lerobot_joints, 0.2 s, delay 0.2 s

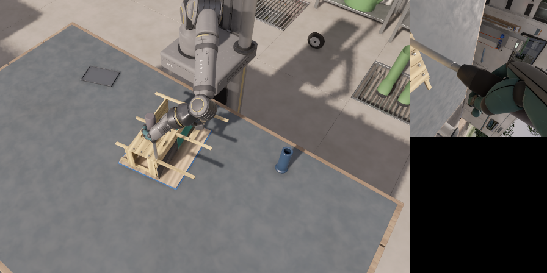R joints -50 48 -15 69 -52 74 35, 536 176 255, -8 -85 -52, 99 -1 -13, 0, tips 13 40 103, 17 46 103, 4 28 98. Torso joints 571. Base. Camera 972 724 1138, -48 -35 -81, -60 80 1
{"j1.pos": -49.6, "j2.pos": 47.8, "j3.pos": -15.1, "j4.pos": 69.4, "j5.pos": -52.1, "j6.pos": 74.5, "j7.pos": 34.9, "grip.pos": 0, "thumb_x.pos": 13.4, "thumb_y.pos": 39.9, "thumb_z.pos": 103.3, "index_x.pos": 16.9, "index_y.pos": 46.5, "index_z.pos": 103.1, "middle_x.pos": 4.4, "middle_y.pos": 27.8, "middle_z.pos": 97.6, "t1.pos": 570.5, "forward.pos": 0.0, "left.pos": 0.0, "turn_left.pos": 0.0}

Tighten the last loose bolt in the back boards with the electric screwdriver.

{"j1.pos": -49.5, "j2.pos": 48.2, "j3.pos": -15.1, "j4.pos": 69.6, "j5.pos": -52.0, "j6.pos": 74.0, "j7.pos": 35.3, "grip.pos": 0, "thumb_x.pos": 17.7, "thumb_y.pos": 54.9, "thumb_z.pos": 96.3, "index_x.pos": 16.6, "index_y.pos": 34.7, "index_z.pos": 98.0, "middle_x.pos": 4.5, "middle_y.pos": 27.5, "middle_z.pos": 97.9, "t1.pos": 570.4, "forward.pos": 0.1, "left.pos": 0.2, "turn_left.pos": 0.0}
